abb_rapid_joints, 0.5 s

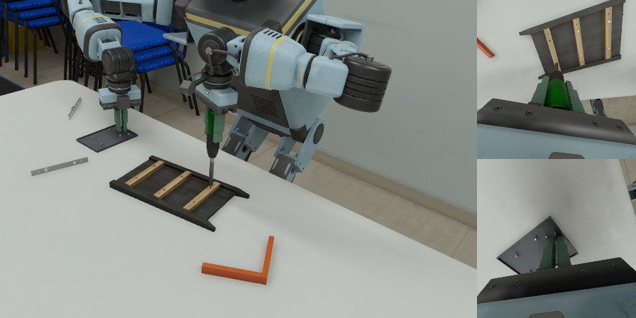R joints 129 55 -117 134 -101 72 13, 370 -228 778, -1 0 -100, -92 40 0, 6. L joints 132 45 -89 121 100 -93 57, 427 175 932, 0 0 -100, -34 -94 -1, 31. Torso joints 339. Base. Camera 1222 830 1461, -70 -51 -50, -62 78 8
T_ROB_R: MoveAbsJ [129.3,54.7,-116.7,133.7,-101.1,72.0,13.3], vmax, fine, tool0;
T_ROB_R: g_MoveTo 5.9;
T_ROB_L: MoveAbsJ [132.1,44.9,-89.2,121.4,100.3,-93.2,56.8], vmax, fine, tool0;
T_ROB_L: g_MoveTo 30.8;
Set_torso [339.2];
Set_base [0.0,0.0,0.0];

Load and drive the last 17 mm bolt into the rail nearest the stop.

T_ROB_R: MoveAbsJ [130.2,54.5,-115.9,133.4,-99.7,72.9,13.0], vmax, fine, tool0;
T_ROB_R: g_MoveTo 0.0;
T_ROB_L: MoveAbsJ [132.2,45.0,-89.1,121.4,100.4,-93.3,56.8], vmax, fine, tool0;
T_ROB_L: g_MoveTo 0.0;
Set_base [0.1,0.0,0.0];
